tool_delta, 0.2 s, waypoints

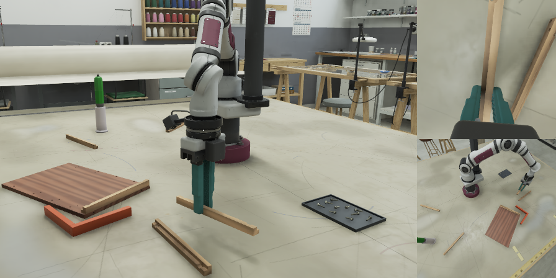R -9 321 703, 0 100 -1, -70 -1 -72, 14. Camera 379, 0 26 97, 100 0 0

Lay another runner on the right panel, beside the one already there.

R451501496500499527486
